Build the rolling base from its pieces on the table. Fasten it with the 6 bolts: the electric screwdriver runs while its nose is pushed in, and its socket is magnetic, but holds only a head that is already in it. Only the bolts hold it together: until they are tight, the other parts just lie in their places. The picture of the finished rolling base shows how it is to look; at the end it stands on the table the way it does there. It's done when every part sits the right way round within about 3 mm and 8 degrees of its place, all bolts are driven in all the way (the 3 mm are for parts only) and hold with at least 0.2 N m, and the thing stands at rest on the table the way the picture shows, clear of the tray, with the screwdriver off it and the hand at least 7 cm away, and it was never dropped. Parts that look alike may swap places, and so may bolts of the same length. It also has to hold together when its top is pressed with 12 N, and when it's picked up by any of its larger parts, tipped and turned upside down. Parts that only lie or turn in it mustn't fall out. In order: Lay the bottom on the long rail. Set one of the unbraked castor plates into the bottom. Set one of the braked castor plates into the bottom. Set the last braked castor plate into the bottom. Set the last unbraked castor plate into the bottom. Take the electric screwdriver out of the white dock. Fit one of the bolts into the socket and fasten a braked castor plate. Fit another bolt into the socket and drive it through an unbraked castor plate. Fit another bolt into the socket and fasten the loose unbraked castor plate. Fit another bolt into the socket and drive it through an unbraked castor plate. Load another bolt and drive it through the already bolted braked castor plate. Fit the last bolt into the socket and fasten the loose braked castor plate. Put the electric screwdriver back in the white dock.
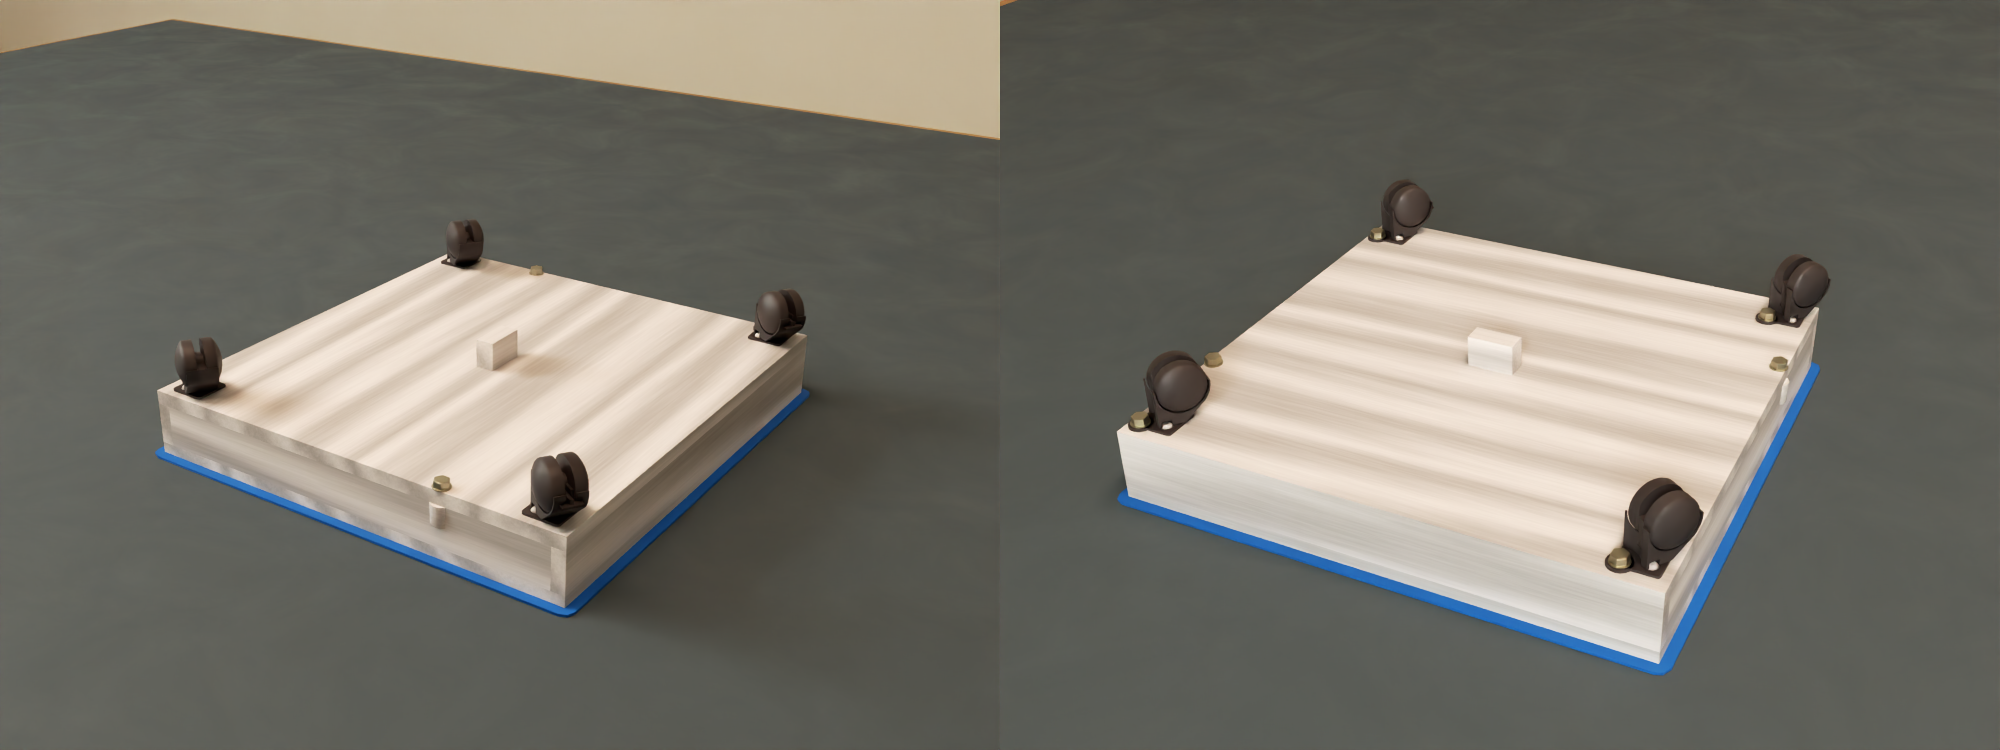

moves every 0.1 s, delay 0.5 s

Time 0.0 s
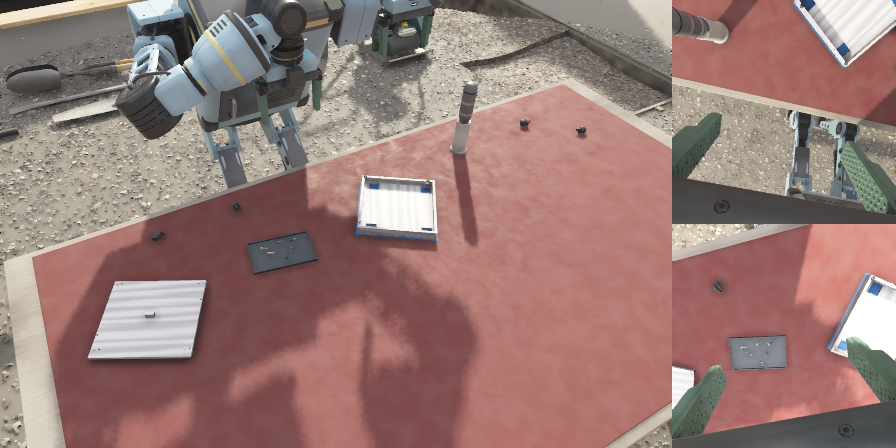C544 R476655498501600500588499547110e411634474 L542646557501600499412500453110e575596628

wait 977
B502503500
B507508500
B514515500
B520521500
B524527500
B527530500
B530533500
B531535500
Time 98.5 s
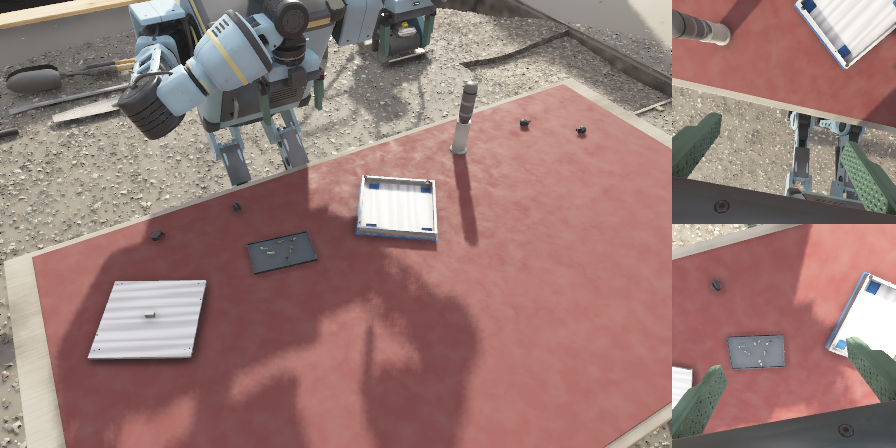C544 R478655498502600500588499547110e413634474 L544645557501600499412501453110e577596627

B531535500
B530533500
B528530500
B524526500
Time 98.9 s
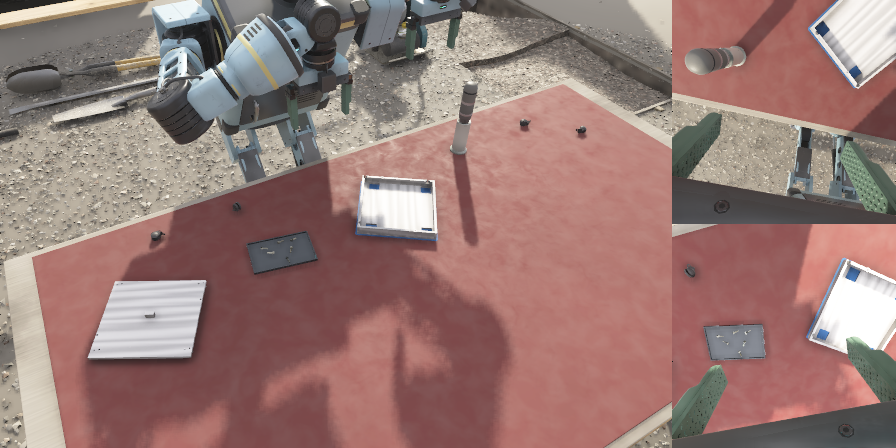C544 R494655494501600500588499547110e427634470 L560646553501600499412500453110e591596624

B519521500
B513515500
B507508500
hold
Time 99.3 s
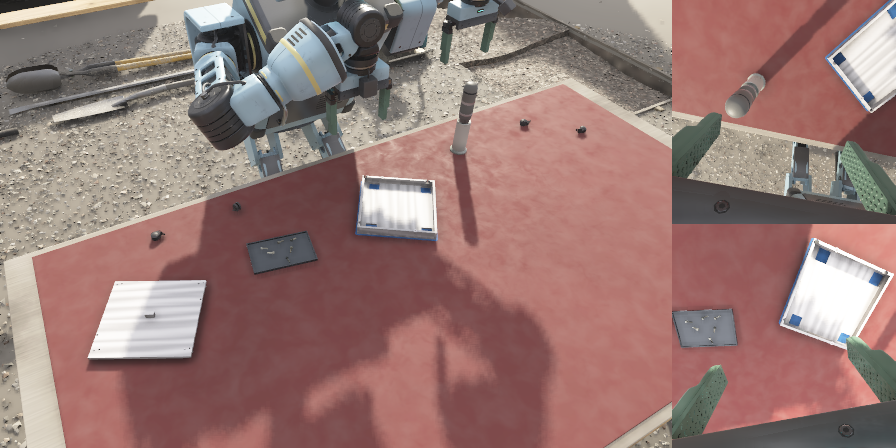C544 R514655489501600500588499547110e446634465 L580646548501600499412500453110e610596619

hold
hold
hold
hold
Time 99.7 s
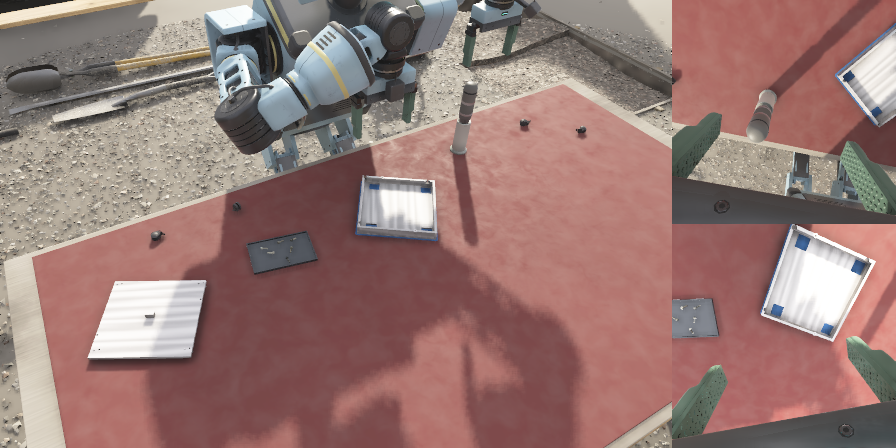C544 R525655486501600500588499547110e459634462 L591646545500600499412500453110e623596616

hold
hold
hold
hold
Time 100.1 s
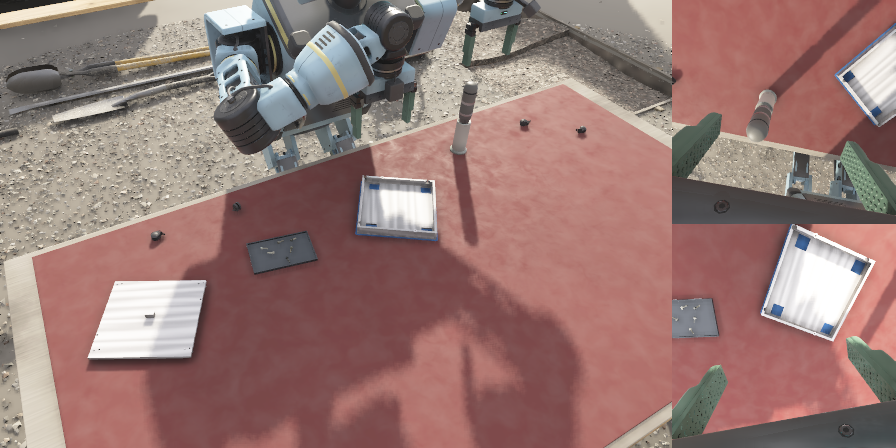C544 R524655486501600500588499547110e459634462 L590646546501600499412500453110e623596616

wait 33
R494500496500501500460e491496499
R483500490500502500460e474488498
R470499482500505500460e456480498 Le500502500
R459500476500510500460e443477501
R453500473500515500460e438479506
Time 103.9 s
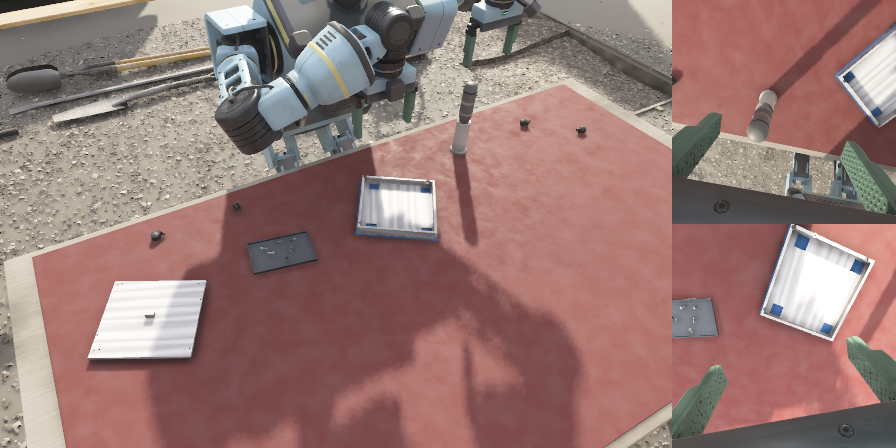C544 R524655486501600500588499547110e459634462 L590646545501600499412500453110e623596616

R453494471500519500465e438476512
R453497471500521500500e442481516
R453498471500522500500
R453498471500522500500e455504514
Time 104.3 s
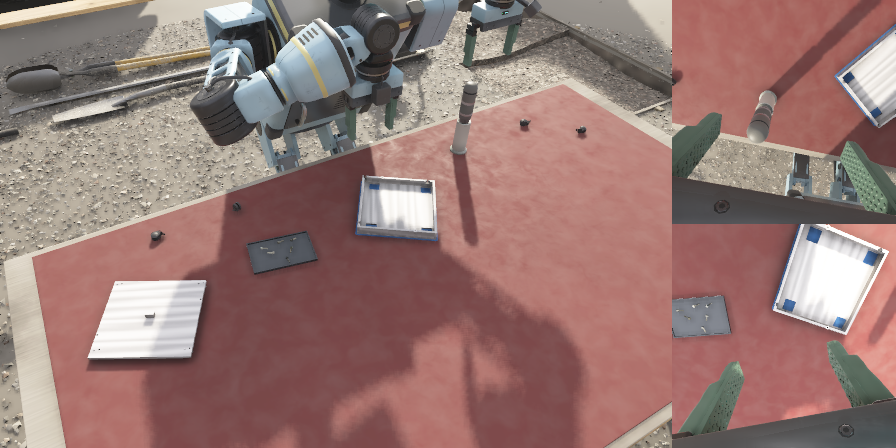C544 R515656480501600499591499542070e449629461 L590646545501600499412500453110e624595616

R453500471500522500500
R453502470500521500500
R453503470500521501500
R454503470500521501500
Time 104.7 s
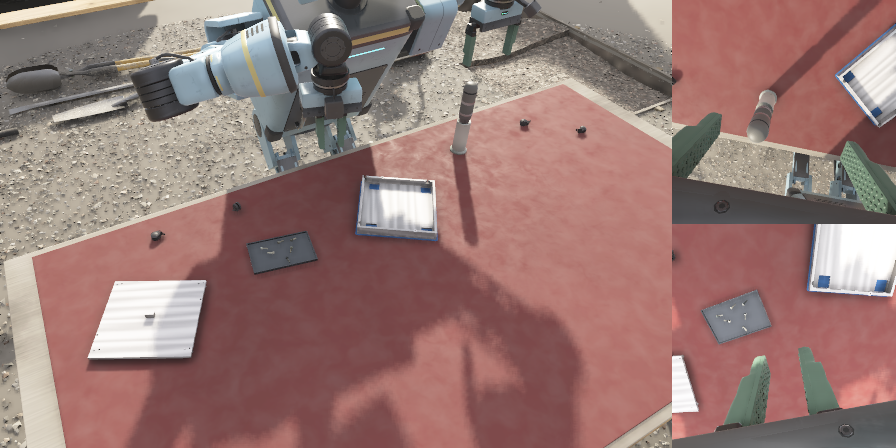C544 R494654468501600499599499515028e423620466 L590646545501600499412500453110e624597615

R454506471500522501500
R453508471500522500500e474509517
R453509472499521500500
R455511472499521501500
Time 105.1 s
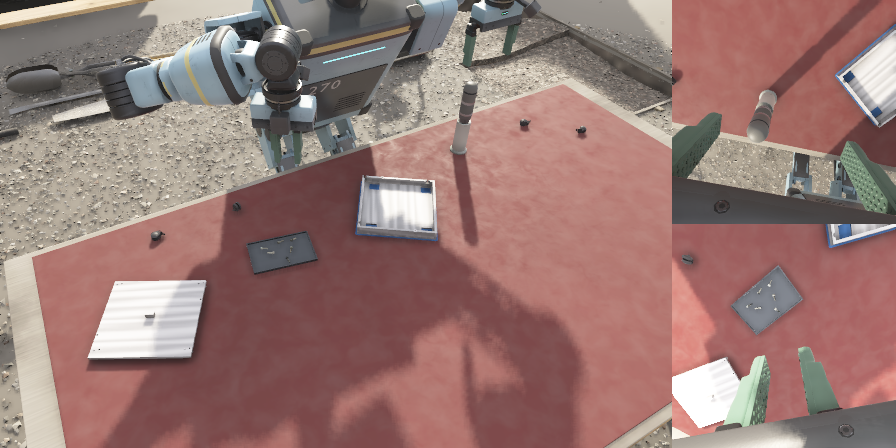C544 R474654456502600499598498482028e405624472 L590646545501600499412500453110e624597615

R456515473500521501500
R456517474500522500500
R457519474499522500500
R459523475500521501500
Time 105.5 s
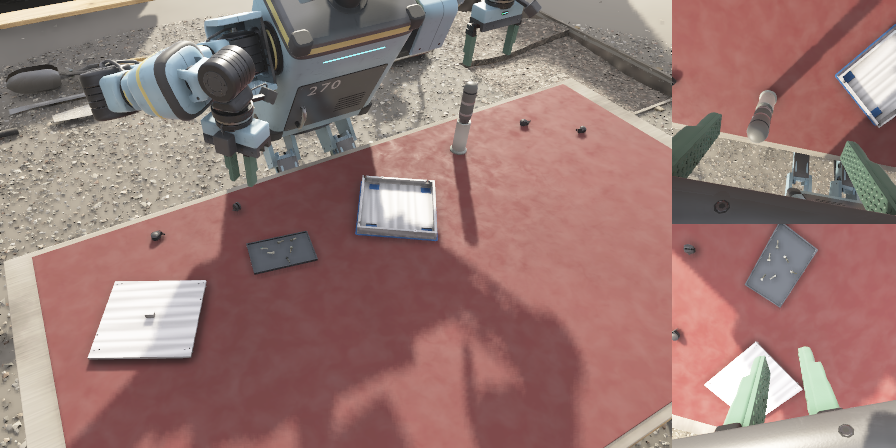C544 R453657444501600499588499452028e393629479 L590646545501600499412500453110e624597615

R463529477500521501500
R466534478499521500500
R467538479499521500500
R470541482500521500500
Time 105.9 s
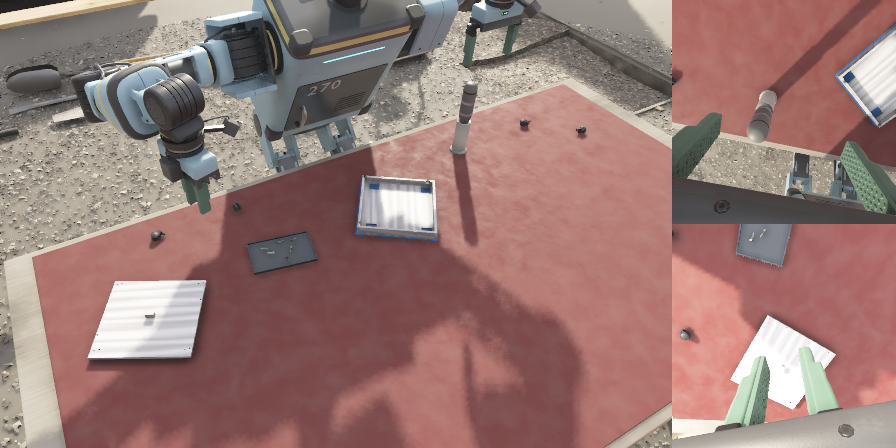C544 R433664433501600499568499426028e385634485 L590646545501600499412500453110e624597615

R474545485500522500500
R479549487499521501500
R484553489499518501500
R490550492499513500500
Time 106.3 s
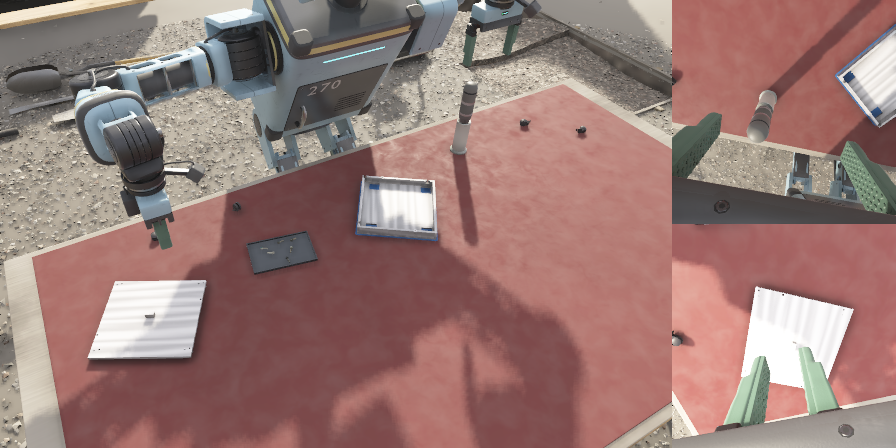C544 R417677423500600499541499409028e382638488 L590646545501600499412500453110e624597615

R494543495499507500500
R497534498499503500500
R499525499
R500516500
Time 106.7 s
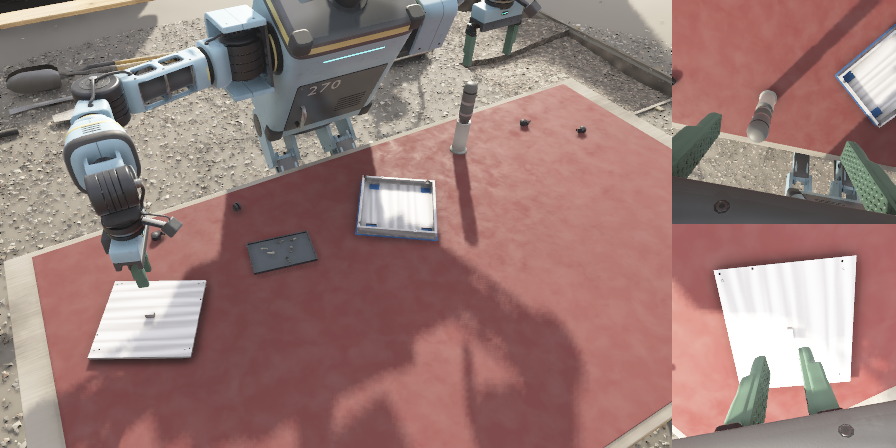C544 R406697417499600499511499401028e381641489 L590646545501600499412500453110e624597615

R501507500
hold
hold
hold
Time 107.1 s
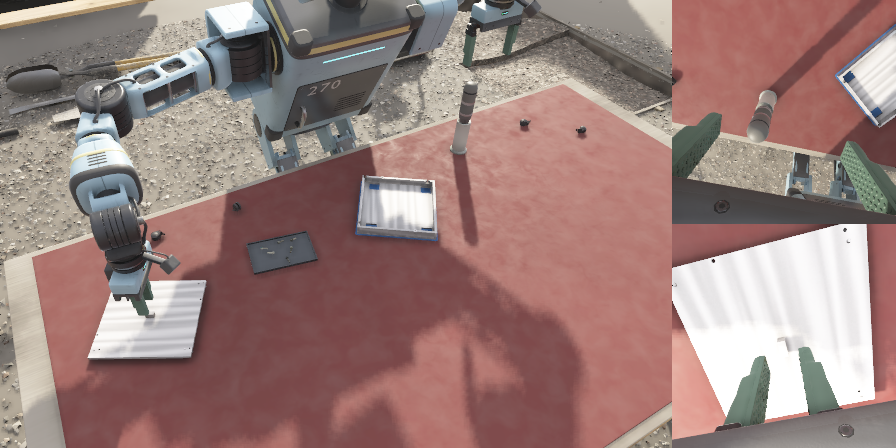C544 R404714416499600499501499400028e382645488 L590646545501600499412500453110e624597615

hold
hold
hold
hold
hold
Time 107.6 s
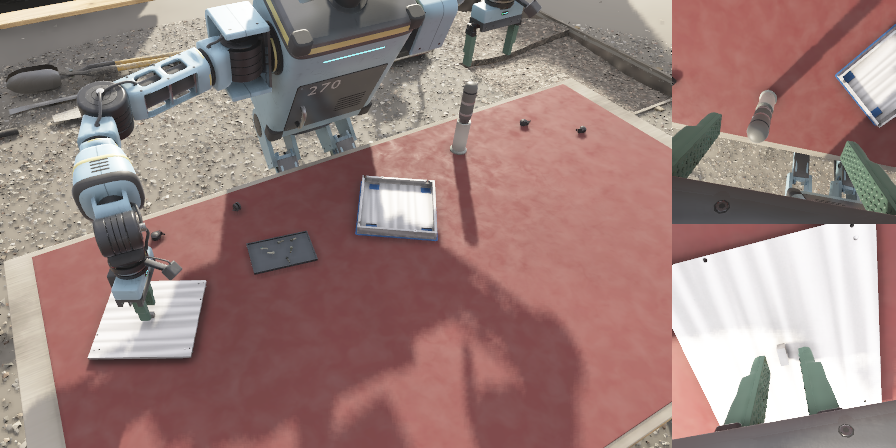C544 R404717415500600498502498400028e382645487 L590646545501600499412500453110e624597615

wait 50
R500502500501500500500
R500505501502500499500
R500508501
R499510500
R500508500
R500505500500500500472
R500503500
hold
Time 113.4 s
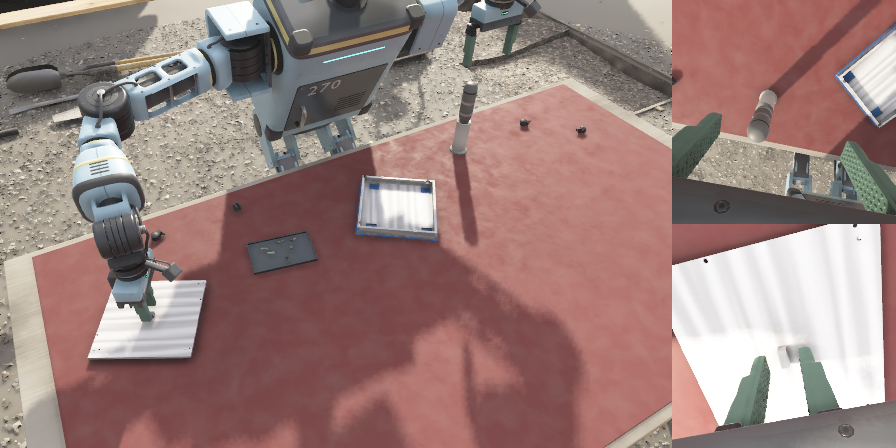C544 R404718416501600500502500400028e383646487 L590646545501600499412500453110e624597615

hold
hold
hold
hold
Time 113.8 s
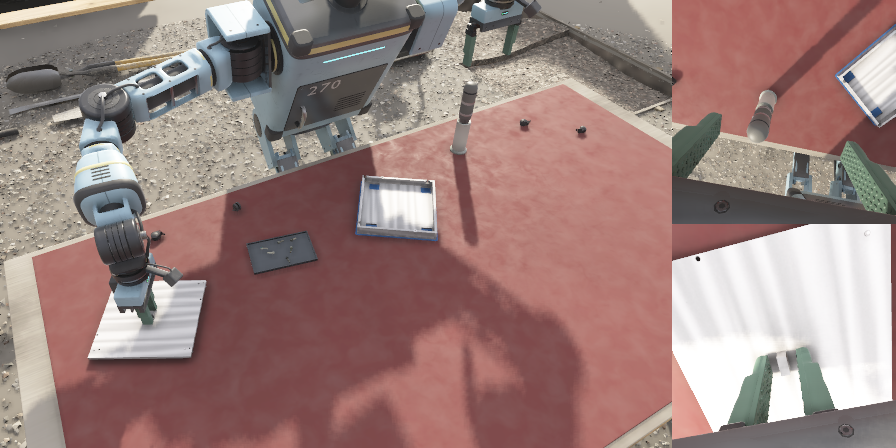C544 R404721416500600500502500400016e383647486 L590646545501600499412500453110e624597615

hold
hold
Re499507502
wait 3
R500500500
hold
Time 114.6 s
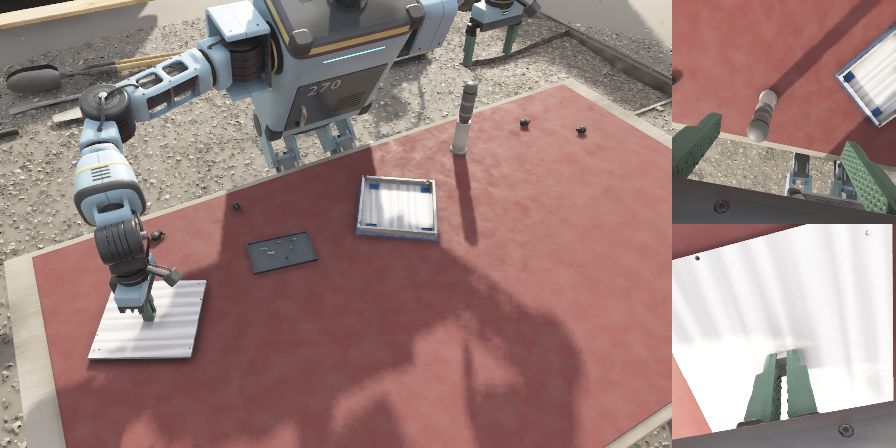C544 R404721416501600500502500400007e383647486 L590646545501600499412500453110e624597615

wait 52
R500497500
R500489500
R502480501
R507473504500499500500
R515470509500497500500
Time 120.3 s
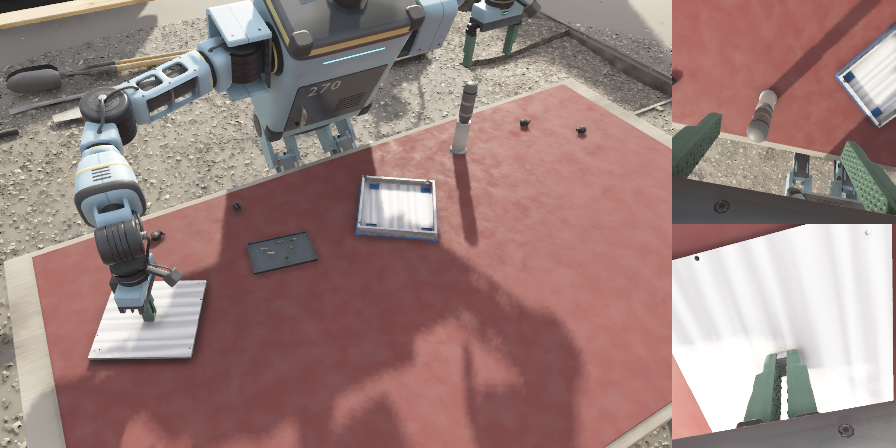C544 R404721416501600500502500400007e383648487 L590646545501600499412500453110e624597615

R526469517500494500500
R535471523500491500500
R540476526500487500500
R543480527500485500500
